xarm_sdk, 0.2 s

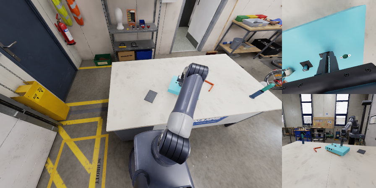R 635 -342 93, 19 -11 -98, 52 86 1, 6. Base. Head -6 54. Camera 15 145 843, 58 -6 -81, -10 -99 0
arm.set_servo_cartesian([635.0, -341.5, 92.6, 179.6, 12.6, 148.8])
arm.set_gripper_position(48)
base.move(0.0, 0.0, 0.0)
head.move(-5.9, 53.9)

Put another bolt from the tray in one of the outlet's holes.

arm.set_servo_cartesian([635.0, -341.8, 89.6, 179.6, 12.6, 148.8])
arm.set_gripper_position(41)
base.move(0.0, 0.1, 0.0)
